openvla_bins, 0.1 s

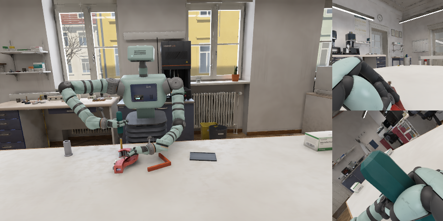R -229 64 1155, 83 -12 54, 55 28 -79, 0, tips 12 43 99, 17 32 101, 4 32 98. L -209 245 1050, -85 50 14, 33 30 90, 0, tips 17 -37 68, 16 -33 101, 5 -37 62. Base. Camera 515, -3 -97 -22

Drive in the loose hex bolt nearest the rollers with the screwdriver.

128 128 128 128 128 128 0 128 128 128 128 128 128 128 128 128 128 128 128 128 128 128 0 128 128 128 128 128 128 128 128 128 128 128 128
